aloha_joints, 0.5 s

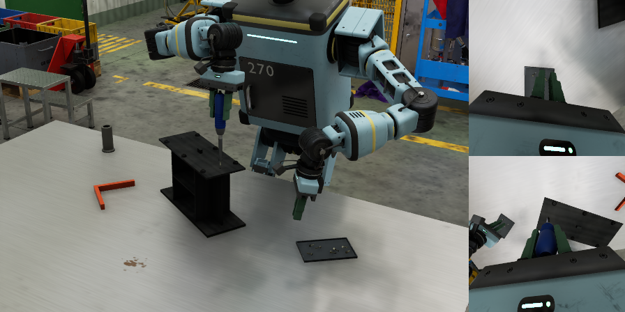R joints 108 4 -75 79 82 -103 72, 501 36 353, 13 0 -99, 2 -100 0, 29. L joints 82 52 -80 96 78 -72 -16, 498 277 115, 8 -15 -99, -85 -52 1, 10. Torso joints 480. Base. Camera 1841 858 966, -78 -45 -42, -50 86 1
[1.430, 0.913, -1.404, 1.679, 1.355, -1.261, -0.271, 0.09, 1.890, 0.064, -1.314, 1.371, 1.423, -1.789, 1.255, 0.27, 0.480, 0.000, 0.000, 0.000]

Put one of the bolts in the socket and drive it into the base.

[1.267, 0.922, -1.316, 1.362, 1.702, -1.132, -1.289, 0.09, 1.890, 0.065, -1.313, 1.372, 1.423, -1.790, 1.256, 0.00, 0.480, 0.000, 0.000, 0.000]
